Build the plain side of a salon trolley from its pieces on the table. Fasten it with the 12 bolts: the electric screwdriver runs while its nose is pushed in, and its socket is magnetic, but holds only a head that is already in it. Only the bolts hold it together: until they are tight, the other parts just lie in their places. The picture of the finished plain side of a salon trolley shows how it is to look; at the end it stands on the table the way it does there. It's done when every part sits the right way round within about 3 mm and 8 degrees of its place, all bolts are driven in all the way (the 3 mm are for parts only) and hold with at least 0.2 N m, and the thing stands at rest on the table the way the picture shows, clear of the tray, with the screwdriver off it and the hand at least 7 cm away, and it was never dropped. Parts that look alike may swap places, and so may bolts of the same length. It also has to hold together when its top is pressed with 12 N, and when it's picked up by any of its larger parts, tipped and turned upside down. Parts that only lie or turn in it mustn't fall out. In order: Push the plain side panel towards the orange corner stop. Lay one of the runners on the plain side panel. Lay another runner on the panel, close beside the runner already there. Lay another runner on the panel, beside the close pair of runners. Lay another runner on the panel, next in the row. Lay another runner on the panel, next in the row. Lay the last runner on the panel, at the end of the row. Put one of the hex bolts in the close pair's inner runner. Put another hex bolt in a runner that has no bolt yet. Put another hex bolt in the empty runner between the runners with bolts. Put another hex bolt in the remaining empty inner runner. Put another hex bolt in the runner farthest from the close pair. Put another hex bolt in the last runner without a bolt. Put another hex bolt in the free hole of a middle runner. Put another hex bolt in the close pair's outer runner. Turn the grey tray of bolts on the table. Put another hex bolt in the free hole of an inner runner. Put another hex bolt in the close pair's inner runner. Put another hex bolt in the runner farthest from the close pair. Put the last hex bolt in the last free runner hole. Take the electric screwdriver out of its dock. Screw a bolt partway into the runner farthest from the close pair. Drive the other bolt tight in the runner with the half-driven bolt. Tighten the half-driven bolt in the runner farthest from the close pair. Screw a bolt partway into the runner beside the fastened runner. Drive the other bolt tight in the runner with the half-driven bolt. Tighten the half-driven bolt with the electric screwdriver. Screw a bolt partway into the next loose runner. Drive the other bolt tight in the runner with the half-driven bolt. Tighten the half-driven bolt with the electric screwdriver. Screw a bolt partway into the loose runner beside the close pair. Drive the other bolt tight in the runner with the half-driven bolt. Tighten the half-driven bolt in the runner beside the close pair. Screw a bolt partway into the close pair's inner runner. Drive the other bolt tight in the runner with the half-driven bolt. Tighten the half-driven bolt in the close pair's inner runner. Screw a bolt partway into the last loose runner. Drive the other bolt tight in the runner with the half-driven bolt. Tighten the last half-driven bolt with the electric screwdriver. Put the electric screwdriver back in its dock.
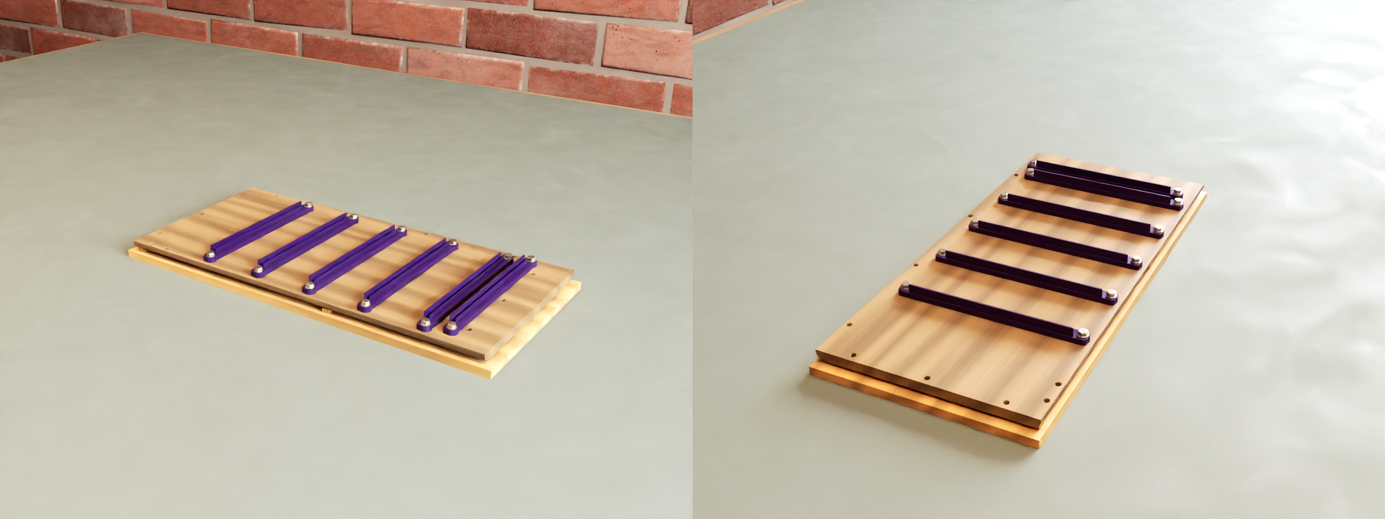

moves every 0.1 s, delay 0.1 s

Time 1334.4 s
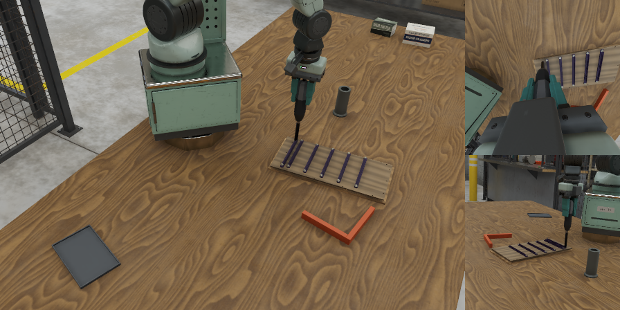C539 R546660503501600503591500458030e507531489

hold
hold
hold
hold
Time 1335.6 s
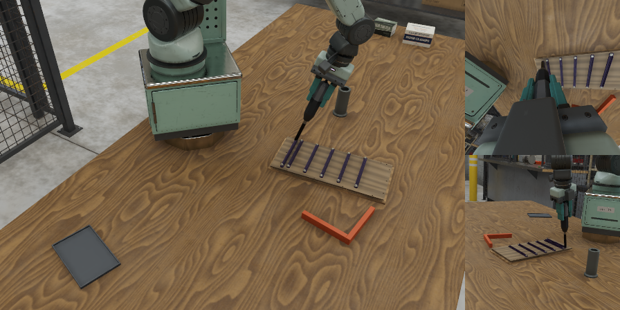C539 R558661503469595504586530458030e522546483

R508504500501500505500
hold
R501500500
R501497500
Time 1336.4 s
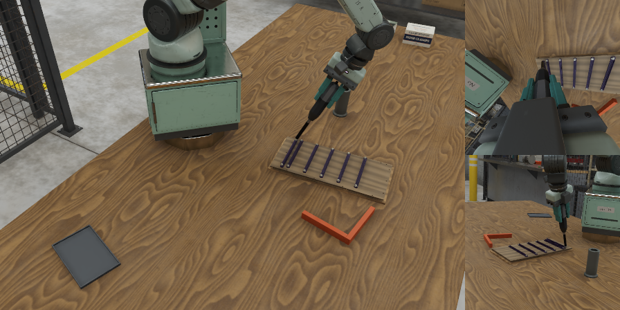C539 R561660503462592505583536458030e526550483

R483492489500500492500
R476492479500500491500
R470492471500500490500
R467493466499501490500
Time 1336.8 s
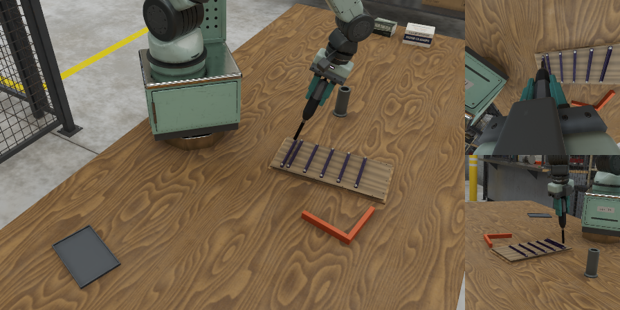C539 R553657498475597504587525458030e514540481

R467494466499500490500
R467495466499500490500
R469496470499500490500
R476497480500500491500
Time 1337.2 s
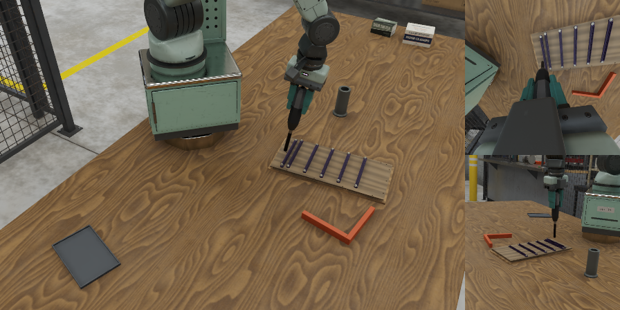C539 R539655483491600503590510457030e496530479

R483498488500500493500
R492499495
hold
hold
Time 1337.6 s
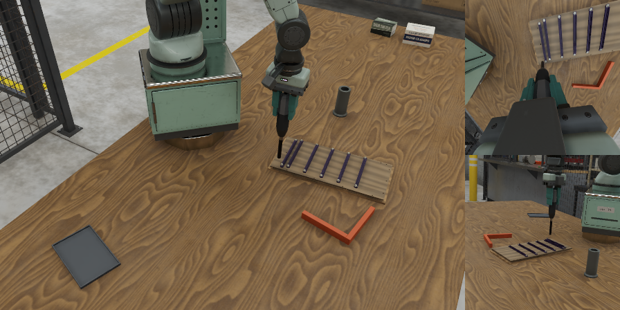C539 R531654477501600503590500457030e487526479

hold
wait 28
R503501497
R506503495
R506503495
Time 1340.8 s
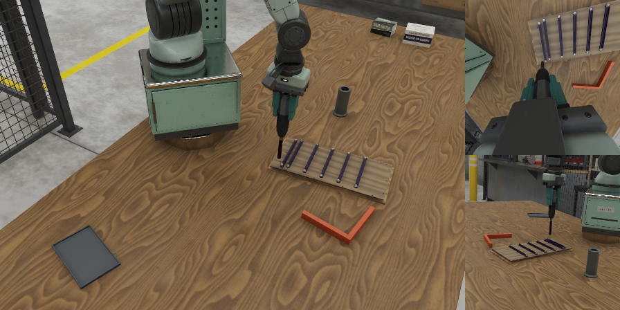C539 R531655477501600503590501457030e488527478

R504504496
R502504497
R500504499
R500504500
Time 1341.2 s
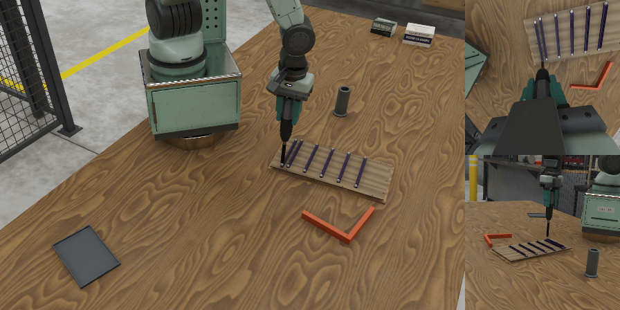C539 R533657475501600503590501457030e490529476

R500504501
R500504500
R500503500
R500504500
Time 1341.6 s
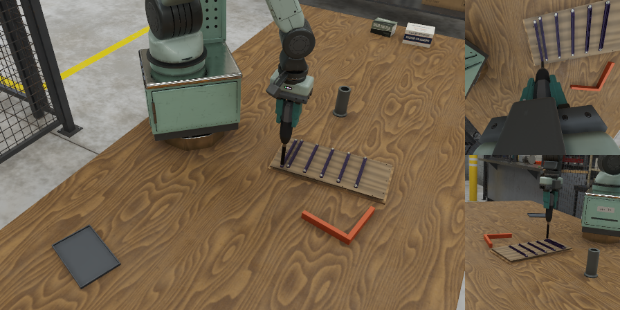C539 R533658475501600503590501457030e491530476

hold
hold
hold
R500503500
